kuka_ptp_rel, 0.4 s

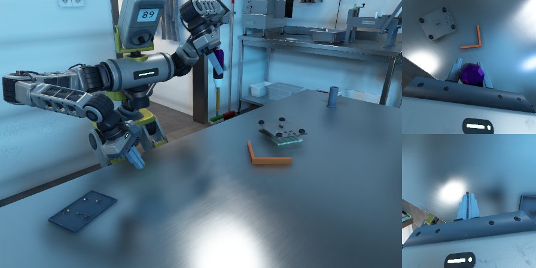R joints 110 64 -112 94 -62 68 -4, 479 -277 65, 12 42 -90, 48 -82 -32, 2. L joints 141 13 -109 85 -71 92 -89, 471 67 292, 44 24 -86, 47 -88 -1, 32. Torso joints 234. Base. Camera 1217 -691 521, -68 61 -40, 67 75 0

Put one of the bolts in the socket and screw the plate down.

R: PTP_REL {A1 -7.26, A2 -0.58, A3 6.80, A4 9.06, A5 5.07, A6 -15.30, A7 -9.45}
R: GRIP(0.1)
L: PTP_REL {A1 -0.17, A2 -0.29, A3 -0.15, A4 0.18, A5 -0.11, A6 -0.15, A7 1.12}
L: GRIP(22.4)
